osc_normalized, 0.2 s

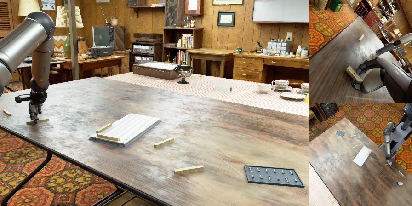R 407 183 13, 0 0 -100, 33 94 0, 21, tips 13 24 103, 20 58 104, 5 57 104, -8 34 54. Base. Camera -221 -957 438, 76 59 -27, 62 -79 1

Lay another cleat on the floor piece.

[0.000, 0.000, 0.000, 0.000, 0.000, 0.000, 0.25, 0.000, 0.000, 0.000, 0.000, 0.000, 0.000, 0.000, 0.000, 0.000, 0.000, 0.000, 0.016, 0.000, 0.000, 0.000]
